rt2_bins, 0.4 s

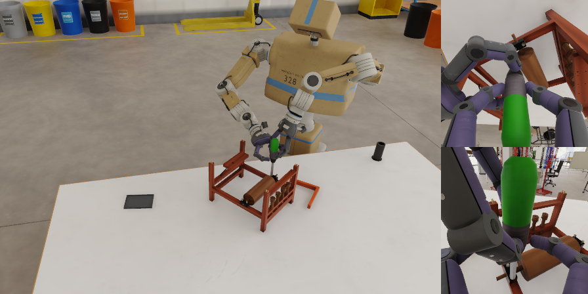R 573 86 180, 54 81 -24, 83 -56 0, 39, tips 0 -28 130, 0 27 130. L 565 78 203, 34 -23 -91, 55 83 0, 23, tips 0 21 145, 0 -19 145. Base. Camera 1643 503 1006, -70 -44 -56, -54 84 1

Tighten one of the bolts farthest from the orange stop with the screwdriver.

0 123 121 134 128 128 128 163 128 126 128 128 129 128 128 128 131 128 128 128 238 128 128 128 128 128 128 128 128 128
